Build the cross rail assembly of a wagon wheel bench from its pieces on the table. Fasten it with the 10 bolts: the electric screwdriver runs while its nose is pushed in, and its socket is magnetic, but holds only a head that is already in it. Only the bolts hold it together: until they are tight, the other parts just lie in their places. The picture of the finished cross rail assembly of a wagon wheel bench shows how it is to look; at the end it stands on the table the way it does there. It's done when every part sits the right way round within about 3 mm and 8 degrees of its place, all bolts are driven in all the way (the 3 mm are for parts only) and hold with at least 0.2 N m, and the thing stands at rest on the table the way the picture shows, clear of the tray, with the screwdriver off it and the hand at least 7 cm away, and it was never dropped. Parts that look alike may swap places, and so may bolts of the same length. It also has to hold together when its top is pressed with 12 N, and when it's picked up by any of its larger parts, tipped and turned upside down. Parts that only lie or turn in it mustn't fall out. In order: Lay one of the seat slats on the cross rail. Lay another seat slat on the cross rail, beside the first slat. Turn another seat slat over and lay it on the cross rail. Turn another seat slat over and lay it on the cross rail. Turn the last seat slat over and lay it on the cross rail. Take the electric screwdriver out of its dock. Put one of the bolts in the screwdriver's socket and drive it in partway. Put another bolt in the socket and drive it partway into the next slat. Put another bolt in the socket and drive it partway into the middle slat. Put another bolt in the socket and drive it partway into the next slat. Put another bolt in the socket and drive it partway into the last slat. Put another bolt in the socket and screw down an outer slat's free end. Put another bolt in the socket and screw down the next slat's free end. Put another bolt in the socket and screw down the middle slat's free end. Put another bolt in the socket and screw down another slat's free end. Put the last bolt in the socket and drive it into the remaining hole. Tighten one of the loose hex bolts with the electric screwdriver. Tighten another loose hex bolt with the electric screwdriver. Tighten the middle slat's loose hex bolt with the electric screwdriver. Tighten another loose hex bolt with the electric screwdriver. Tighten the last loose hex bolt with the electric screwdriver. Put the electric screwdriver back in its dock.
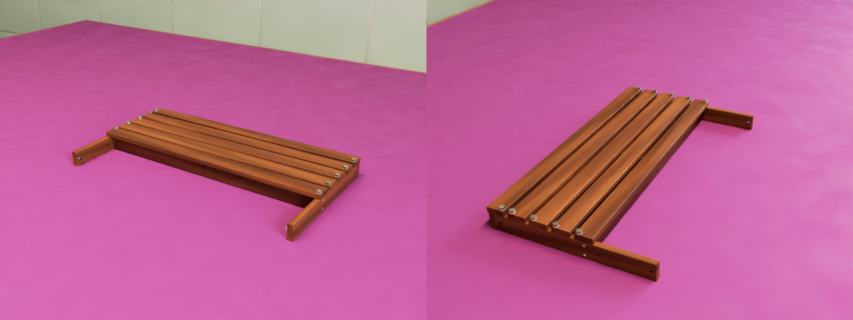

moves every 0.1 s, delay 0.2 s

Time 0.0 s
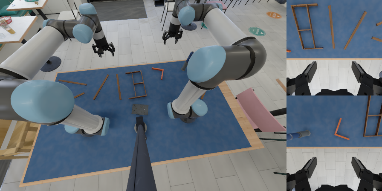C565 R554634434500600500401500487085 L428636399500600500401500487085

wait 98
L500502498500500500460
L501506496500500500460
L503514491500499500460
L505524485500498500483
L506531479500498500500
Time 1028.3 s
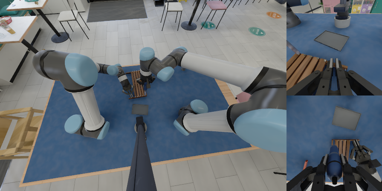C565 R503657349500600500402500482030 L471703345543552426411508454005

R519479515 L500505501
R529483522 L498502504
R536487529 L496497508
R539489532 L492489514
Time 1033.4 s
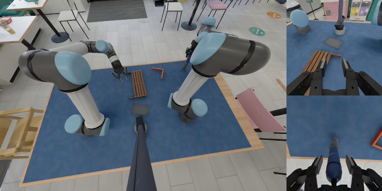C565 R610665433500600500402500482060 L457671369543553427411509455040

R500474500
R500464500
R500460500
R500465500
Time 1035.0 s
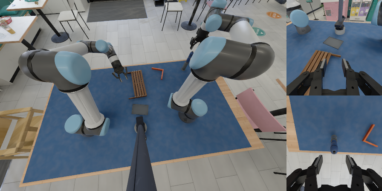C565 R610643433500600500402500482060 L457671369543553427411509455040

hold
hold
hold
hold
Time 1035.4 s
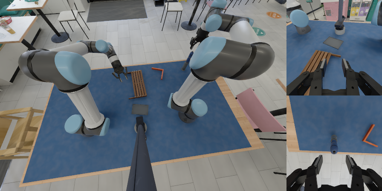C565 R610643433500600500402500482060 L457671369543553427411509455040

done
